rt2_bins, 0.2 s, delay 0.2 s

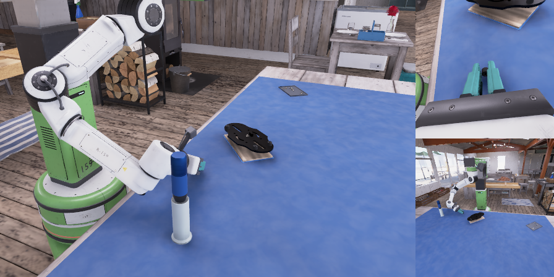R 571 -109 27, 6 84 -54, 100 -7 0, 16. Base. Camera 951 -876 557, -37 81 -46, 91 41 0

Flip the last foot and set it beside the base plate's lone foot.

0 128 128 127 128 128 128 217 128 128 128
